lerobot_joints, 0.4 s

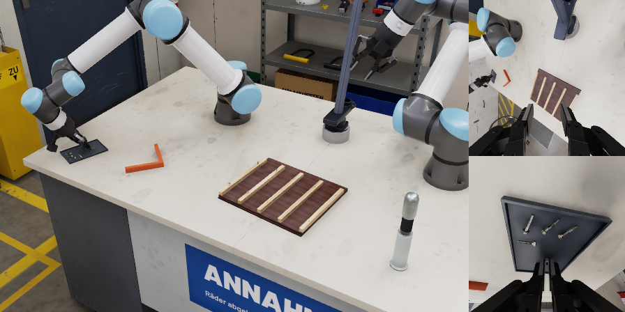R joints -40 40 81 93 106 153, 556 -743 32, -52 8 -85, -15 -99 0, 6. L joints 11 -49 120 85 63 -150, 209 143 386, 13 -48 -87, -23 84 -50, 42. Camera 1658 630 1026, -71 -46 -54, -54 84 -2
{"right_j1.pos": -39.7, "right_j2.pos": 40.3, "right_j3.pos": 81.2, "right_j4.pos": 93.2, "right_j5.pos": 105.8, "right_j6.pos": 153.2, "right_grip.pos": 7, "left_j1.pos": 11.5, "left_j2.pos": -49.0, "left_j3.pos": 120.0, "left_j4.pos": 85.5, "left_j5.pos": 63.5, "left_j6.pos": -150.1, "left_grip.pos": 49}

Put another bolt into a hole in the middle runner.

{"right_j1.pos": -38.2, "right_j2.pos": 32.3, "right_j3.pos": 88.4, "right_j4.pos": 94.5, "right_j5.pos": 101.8, "right_j6.pos": 147.3, "right_grip.pos": 6, "left_j1.pos": 11.5, "left_j2.pos": -48.9, "left_j3.pos": 120.0, "left_j4.pos": 85.5, "left_j5.pos": 63.5, "left_j6.pos": -150.0, "left_grip.pos": 49}
